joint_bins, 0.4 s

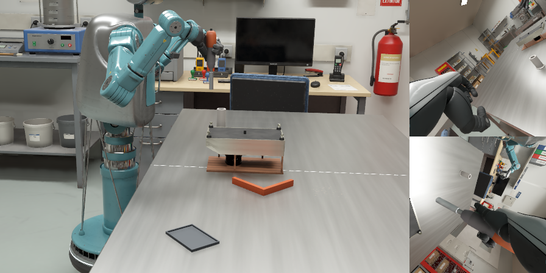R joints 17 61 41 113 103 -81 -99, 471 -431 1122, 91 -4 -41, 0 100 -10, 0, tips 64 96 80, 21 32 74, 6 33 72. L joints 1 47 52 119 97 -85 -28, 401 420 1012, 35 -24 -90, -74 52 -43, 15, tips 17 -25 106, 17 -68 108, 7 -44 74. Torso joints 240. Base. Camera 518 -2195 1323, -6 96 -26, 100 7 2

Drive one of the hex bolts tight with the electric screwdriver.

93 83 138 161 68 144 140 0 128 128 128 128 128 128 128 128 128 128 128 128 128 128 128 128 41 128 128 128 128 128 128 128 128 128 128 128 128 128
